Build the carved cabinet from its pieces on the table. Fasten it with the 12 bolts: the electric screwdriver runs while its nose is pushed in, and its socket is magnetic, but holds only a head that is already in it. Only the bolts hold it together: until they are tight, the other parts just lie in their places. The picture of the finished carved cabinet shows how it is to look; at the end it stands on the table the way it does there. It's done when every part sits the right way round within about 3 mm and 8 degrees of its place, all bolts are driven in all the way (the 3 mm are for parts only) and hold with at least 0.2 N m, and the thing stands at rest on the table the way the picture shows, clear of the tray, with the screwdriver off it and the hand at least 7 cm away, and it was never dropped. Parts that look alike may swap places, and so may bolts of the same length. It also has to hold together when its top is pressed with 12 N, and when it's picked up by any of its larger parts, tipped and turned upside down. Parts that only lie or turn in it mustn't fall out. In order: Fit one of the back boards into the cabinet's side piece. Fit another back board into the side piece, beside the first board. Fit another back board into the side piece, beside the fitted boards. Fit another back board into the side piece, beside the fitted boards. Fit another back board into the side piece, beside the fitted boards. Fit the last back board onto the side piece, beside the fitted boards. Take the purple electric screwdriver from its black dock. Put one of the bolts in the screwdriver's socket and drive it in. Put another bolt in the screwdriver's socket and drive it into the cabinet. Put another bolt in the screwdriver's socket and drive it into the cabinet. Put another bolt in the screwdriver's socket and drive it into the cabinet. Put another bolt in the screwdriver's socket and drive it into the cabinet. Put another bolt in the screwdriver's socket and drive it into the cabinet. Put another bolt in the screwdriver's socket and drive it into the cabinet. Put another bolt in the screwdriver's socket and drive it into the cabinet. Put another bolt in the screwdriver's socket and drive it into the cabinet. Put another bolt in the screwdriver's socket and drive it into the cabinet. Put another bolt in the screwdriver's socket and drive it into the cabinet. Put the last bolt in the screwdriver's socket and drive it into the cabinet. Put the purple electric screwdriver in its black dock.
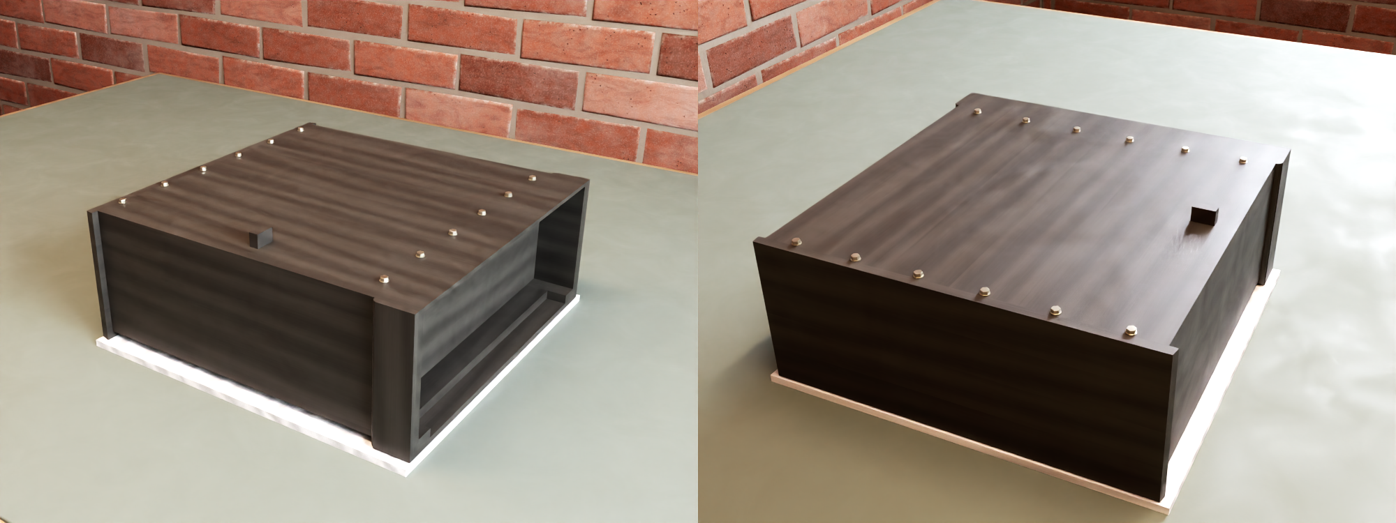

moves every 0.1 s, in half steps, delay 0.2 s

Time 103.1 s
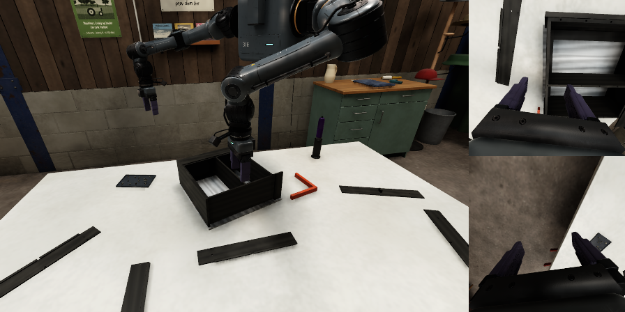C527 R385587551497600500565502424094e419503611 L503600416498600504464496593072e563498391

L535518407499506498500
L530534412500508500500
L527554426498508501500
L521574443497506499500
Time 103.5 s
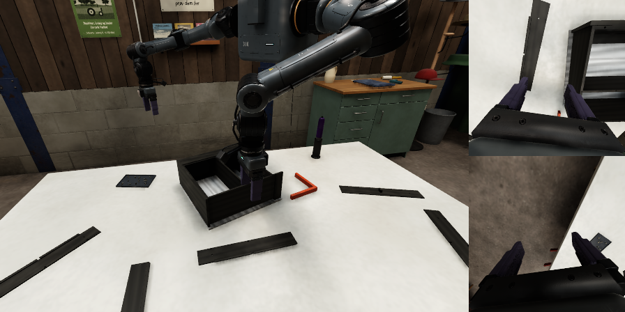C527 R385587551497600500565502424094e419502611 L510604395499600504468496595072e573496391

L514588460498506501500
L507596477498506501500e467542509
L506598492498504501500
L500588500498504501500
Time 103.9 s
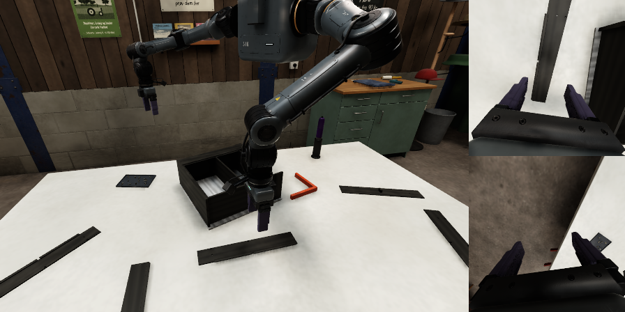C527 R385587551497600500565502424094e419502611 L515621383499600503473497596072e572503392

L501568502
L498546501
L499530498
L500520500
